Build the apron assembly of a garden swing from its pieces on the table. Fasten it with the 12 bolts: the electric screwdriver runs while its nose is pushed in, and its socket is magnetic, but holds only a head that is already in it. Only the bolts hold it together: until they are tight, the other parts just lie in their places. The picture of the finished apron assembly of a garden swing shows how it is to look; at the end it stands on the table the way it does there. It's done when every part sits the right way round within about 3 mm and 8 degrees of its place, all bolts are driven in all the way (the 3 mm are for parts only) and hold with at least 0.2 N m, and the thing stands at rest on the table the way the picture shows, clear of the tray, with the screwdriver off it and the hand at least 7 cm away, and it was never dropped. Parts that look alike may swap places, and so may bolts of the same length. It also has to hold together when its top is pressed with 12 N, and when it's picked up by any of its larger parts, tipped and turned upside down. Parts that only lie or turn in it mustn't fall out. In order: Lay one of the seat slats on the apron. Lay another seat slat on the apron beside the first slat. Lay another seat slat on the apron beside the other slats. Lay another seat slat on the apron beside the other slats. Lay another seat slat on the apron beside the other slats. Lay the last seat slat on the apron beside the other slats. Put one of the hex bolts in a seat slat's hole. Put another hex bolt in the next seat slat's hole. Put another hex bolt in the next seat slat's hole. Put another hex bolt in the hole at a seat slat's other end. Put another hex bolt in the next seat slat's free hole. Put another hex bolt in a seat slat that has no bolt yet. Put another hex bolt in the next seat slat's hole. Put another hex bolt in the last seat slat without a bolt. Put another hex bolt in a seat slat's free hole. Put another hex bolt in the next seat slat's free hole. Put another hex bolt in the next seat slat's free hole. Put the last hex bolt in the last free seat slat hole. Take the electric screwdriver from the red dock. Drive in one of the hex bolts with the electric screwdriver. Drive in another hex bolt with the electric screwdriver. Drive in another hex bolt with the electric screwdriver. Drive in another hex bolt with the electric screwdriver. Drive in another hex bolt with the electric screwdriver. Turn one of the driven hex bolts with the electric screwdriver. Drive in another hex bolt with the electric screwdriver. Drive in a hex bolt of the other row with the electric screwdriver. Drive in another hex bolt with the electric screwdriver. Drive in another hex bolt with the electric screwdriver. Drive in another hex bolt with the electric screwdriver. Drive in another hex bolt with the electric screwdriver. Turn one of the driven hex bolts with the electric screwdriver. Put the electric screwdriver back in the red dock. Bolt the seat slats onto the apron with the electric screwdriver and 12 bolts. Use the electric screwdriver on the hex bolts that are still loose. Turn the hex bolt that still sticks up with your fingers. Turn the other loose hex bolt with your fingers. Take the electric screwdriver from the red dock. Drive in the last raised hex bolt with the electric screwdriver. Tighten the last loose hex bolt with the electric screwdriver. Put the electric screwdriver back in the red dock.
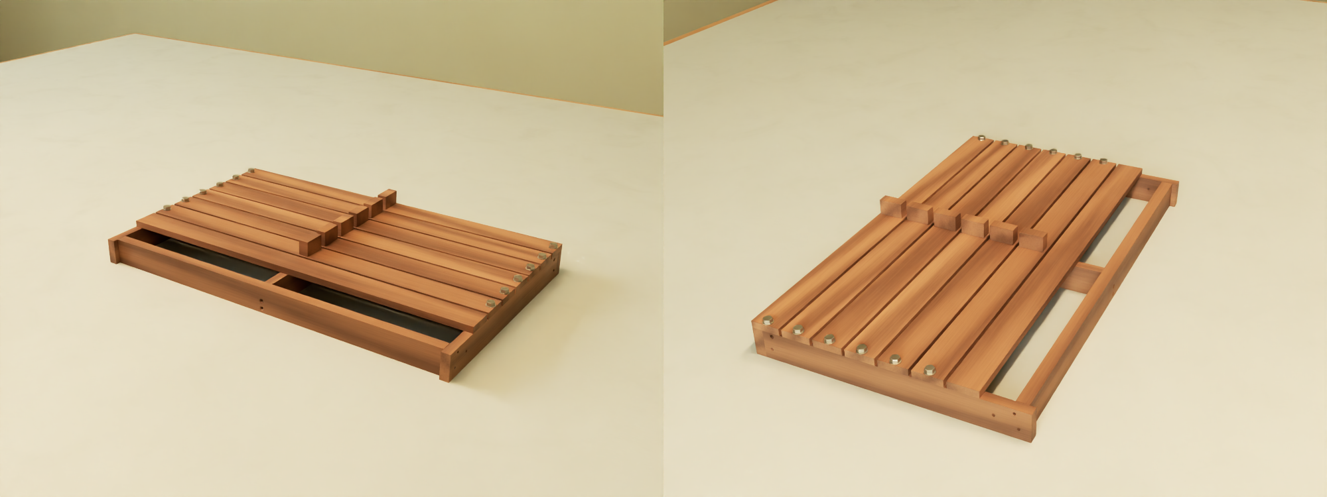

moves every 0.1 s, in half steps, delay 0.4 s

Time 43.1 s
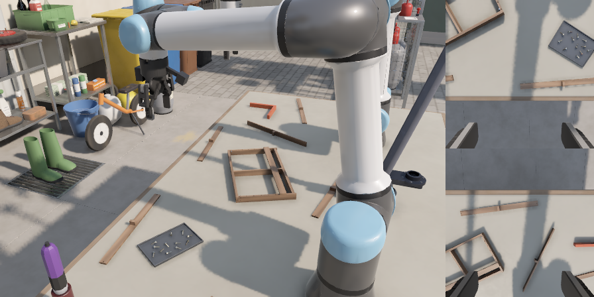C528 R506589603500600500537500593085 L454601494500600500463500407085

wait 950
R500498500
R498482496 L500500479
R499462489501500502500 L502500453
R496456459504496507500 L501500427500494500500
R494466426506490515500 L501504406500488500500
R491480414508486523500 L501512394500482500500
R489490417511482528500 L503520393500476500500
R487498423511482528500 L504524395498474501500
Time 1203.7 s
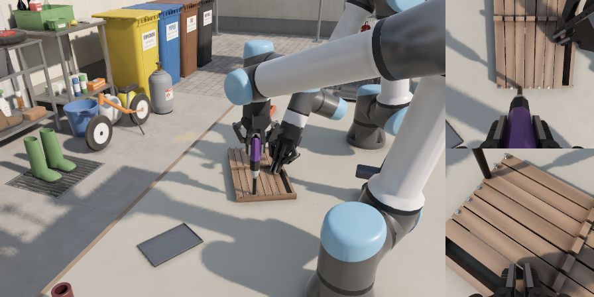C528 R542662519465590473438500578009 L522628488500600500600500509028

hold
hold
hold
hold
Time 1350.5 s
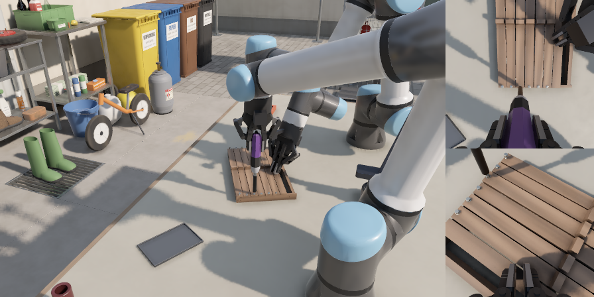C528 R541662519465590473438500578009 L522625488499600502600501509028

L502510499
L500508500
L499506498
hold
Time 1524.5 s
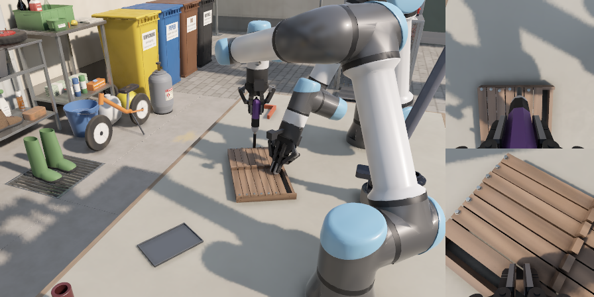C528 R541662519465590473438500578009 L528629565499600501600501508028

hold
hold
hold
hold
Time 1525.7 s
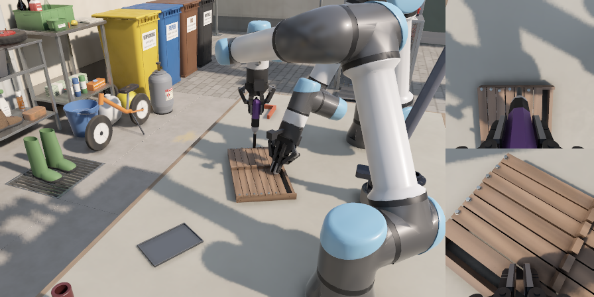C528 R541662519465590473438500578009 L528629565499600501600501508028

hold
hold
hold
hold
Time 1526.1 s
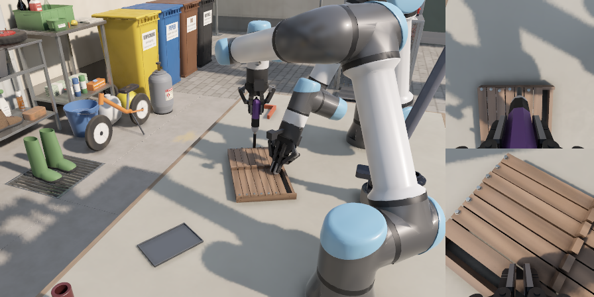C528 R541662519465590473438500578009 L528629565499600501600501508028

hold
hold
hold
hold
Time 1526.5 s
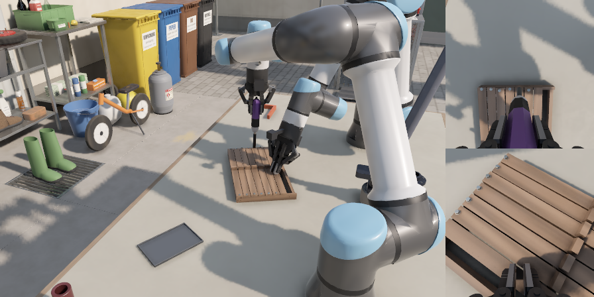C528 R541662519465590473438500578009 L528629565499600501600501508028

hold
hold
hold
hold
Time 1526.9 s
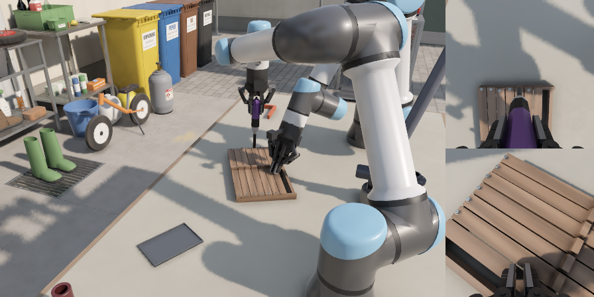C528 R541662519465590473438500578009 L528629565499600501600501508028

hold
hold
hold
hold
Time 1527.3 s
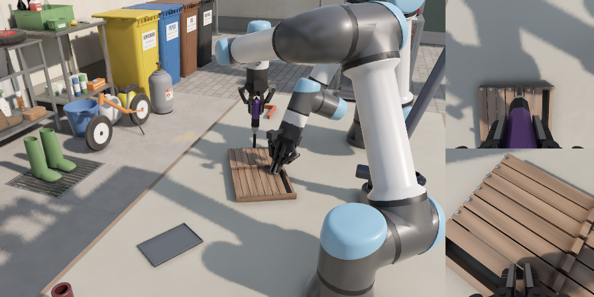C528 R541662519465590473438500578009 L528629565499600501600501508028

hold
hold
hold
hold
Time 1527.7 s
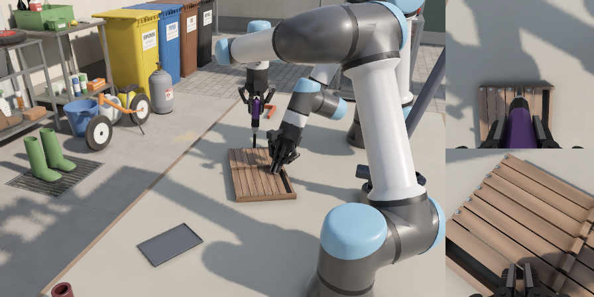C528 R541662519465590473438500578009 L528629565499600501600501508028

L500504500
L500492500
L500484500
L500482500
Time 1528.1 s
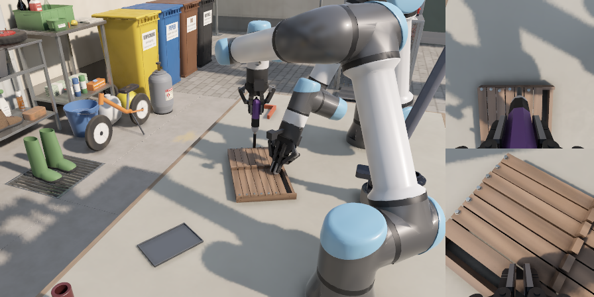C528 R541662519465590473438500578009 L528629565499600501600501508028

L502476499
L503482501
L509492500
L513498499501500497500
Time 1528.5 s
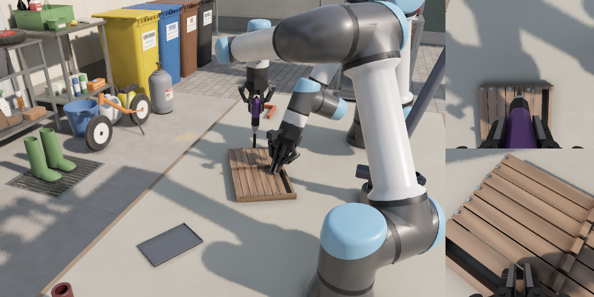C528 R541662519465590473438500578009 L528627565499600502600501508028

L518500499
L518502499501500497500
R502516499 L514502501
L507500501
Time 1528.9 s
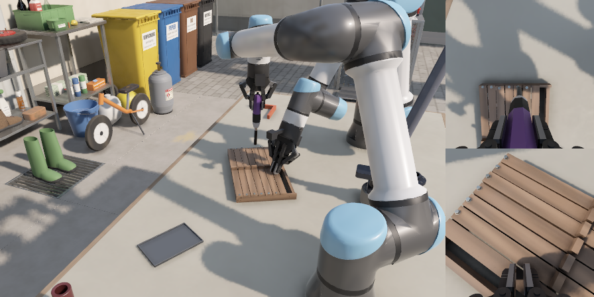C528 R541662519465590473438500578009 L529624565499600502600500508028

L504500500499500498500
hold
hold
hold
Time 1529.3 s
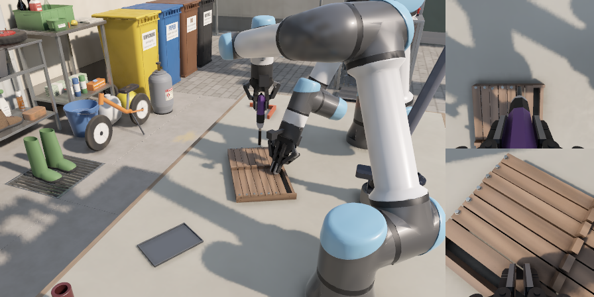C528 R541662519465590473438500578009 L532625565501600503600499508028

hold
hold
hold
hold
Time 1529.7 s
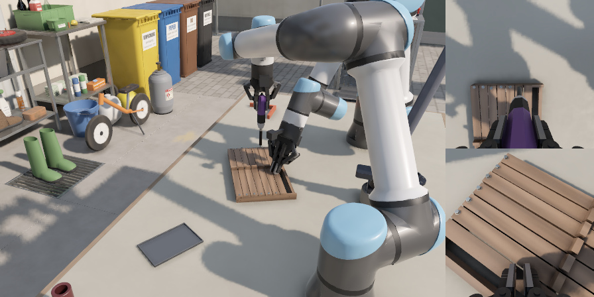C528 R541662519465590473438500578009 L533625565501600502600499508028

hold
hold
hold
hold
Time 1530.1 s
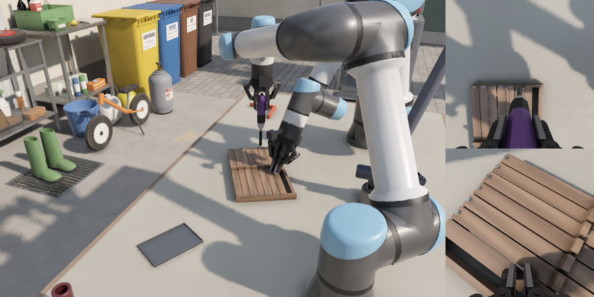C528 R541662519465590473438500578009 L533625565501600502600499508028

hold
hold
hold
hold
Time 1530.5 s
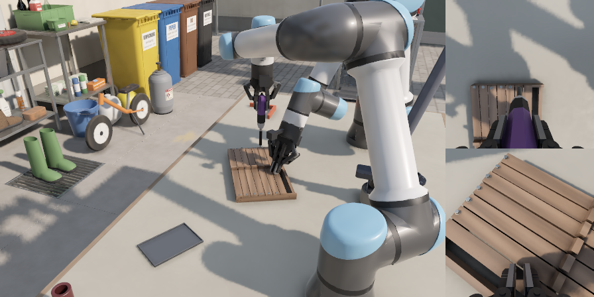C528 R541662519465590473438500578009 L533625565501600502600499508028

hold
hold
hold
hold
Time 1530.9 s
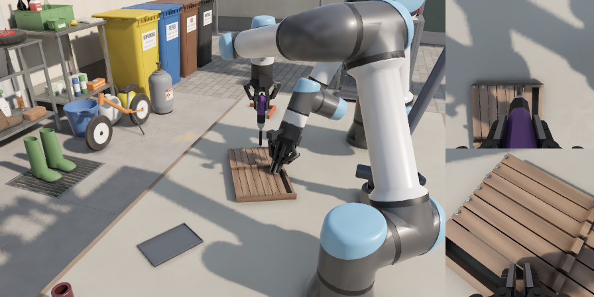C528 R541662519465590473438500578009 L533625565501600502600499508028

hold
hold
hold
hold
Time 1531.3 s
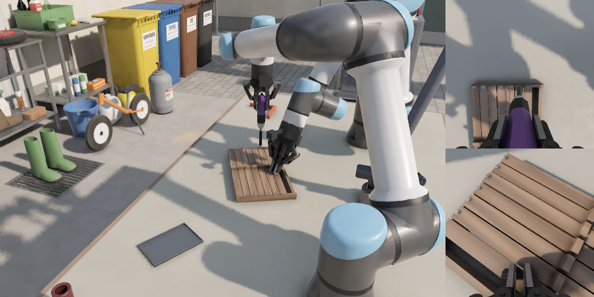C528 R541662519465590473438500578009 L533625565501600502600499508028

hold
hold
hold
hold
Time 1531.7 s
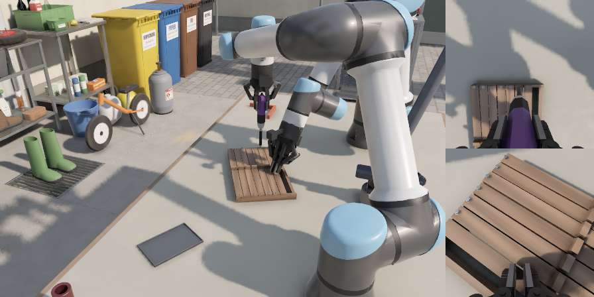C528 R541662519465590473438500578009 L533625565501600502600499508028

hold
hold
hold
L498502501
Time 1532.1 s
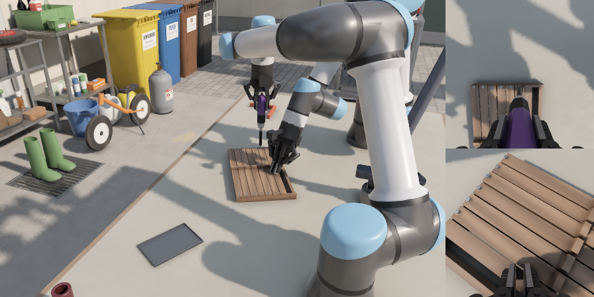C528 R541662519465590473438500578009 L533625565501600502600499508028

L498504501
L498508501
L500508500
L500508500
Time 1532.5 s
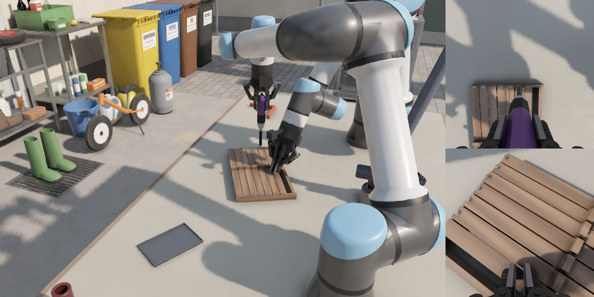C528 R541662519465590473438500578009 L532625565501600502600499508028

L500506500
hold
hold
L500502500
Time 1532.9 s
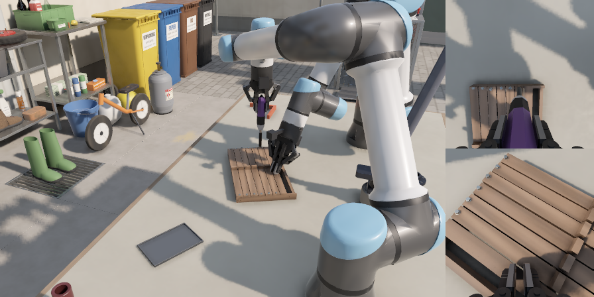C528 R541662519465590473438500578009 L532627565501600503600498508028

hold
L500504500
hold
hold
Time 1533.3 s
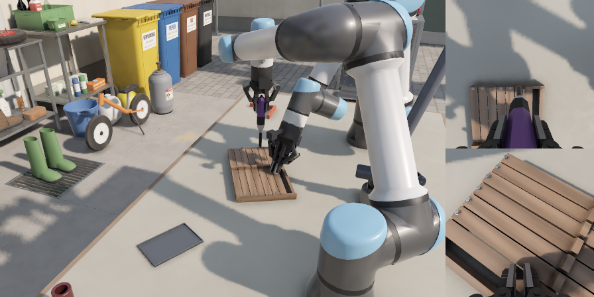C528 R541662519465590473438500578009 L532627565501600502600498508028

hold
hold
hold
hold
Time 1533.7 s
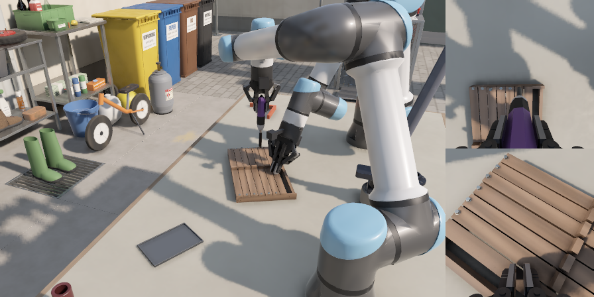C528 R541662519465590473438500578009 L532627565501600502600498508028

hold
hold
L500504500
hold
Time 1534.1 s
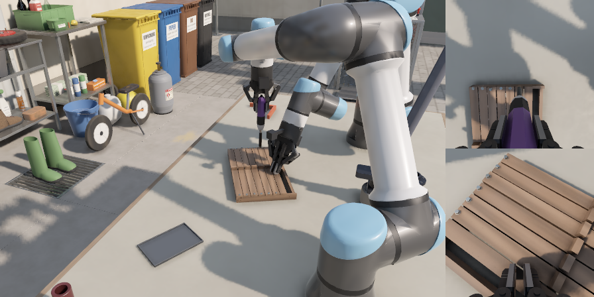C528 R541662519465590473438500578009 L532627565501600502600498508028

hold
hold
hold
hold
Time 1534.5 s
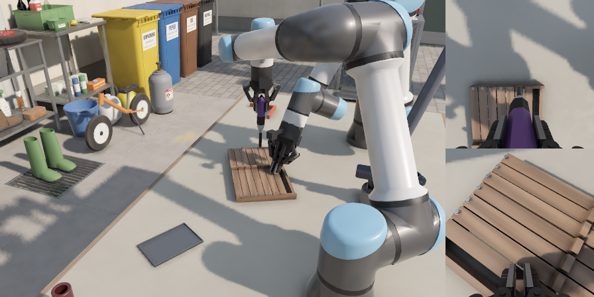C528 R541662519465590473438500578009 L532627565501600502600498508028

hold
hold
hold
hold
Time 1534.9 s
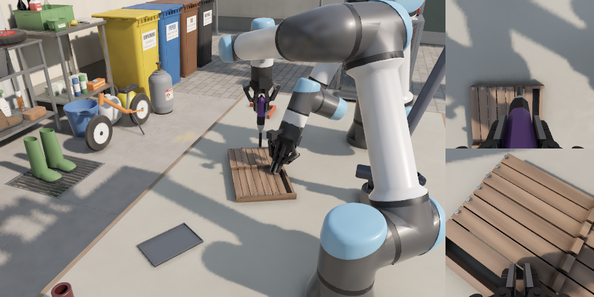C528 R541662519465590473438500578009 L532627565501600502600498508028

hold
hold
hold
hold
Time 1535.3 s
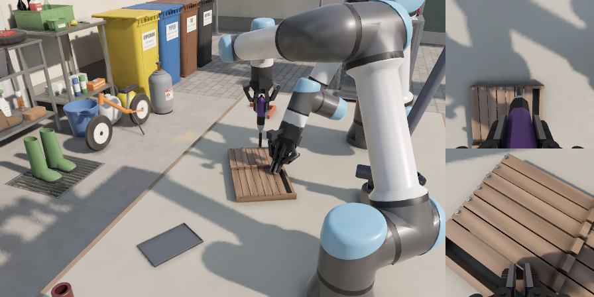C528 R541662519465590473438500578009 L532627565501600502600498508028

hold
hold
hold
hold
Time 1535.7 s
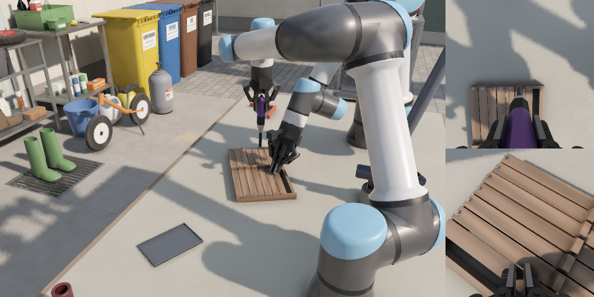C528 R541662519465590473438500578009 L532627565501600502600498508028

hold
hold
hold
hold
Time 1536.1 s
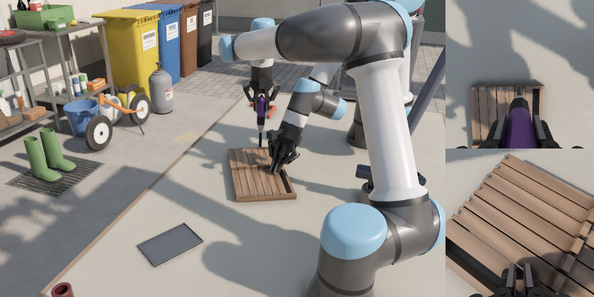C528 R541662519465590473438500578009 L532627565501600502600498508028

hold
hold
hold
hold
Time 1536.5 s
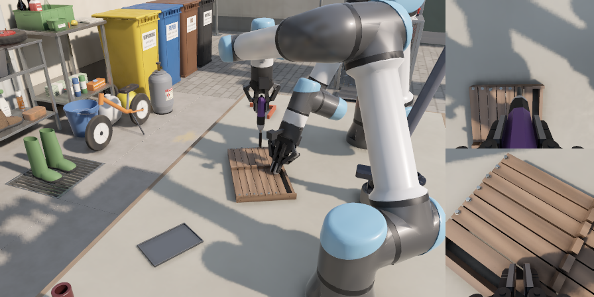C528 R541662519465590473438500578009 L532627565501600502600498508028

hold
hold
hold
hold
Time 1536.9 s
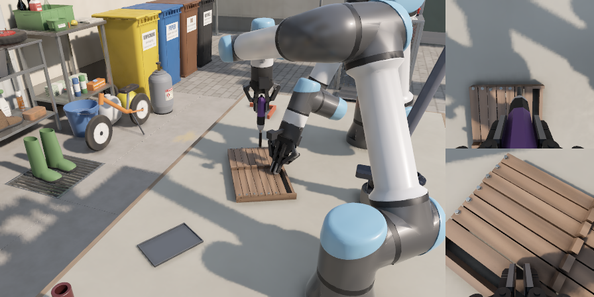C528 R541662519465590473438500578009 L532627565501600502600498508028

hold
hold
hold
hold
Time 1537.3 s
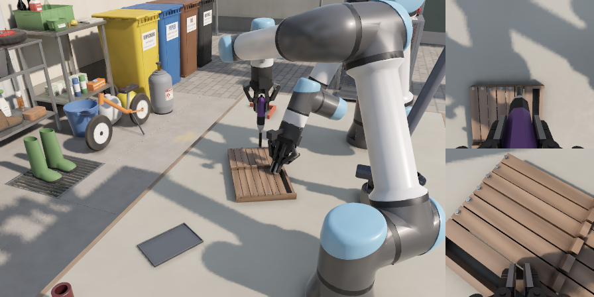C528 R541662519465590473438500578009 L532627565501600502600498508028

hold
hold
hold
hold
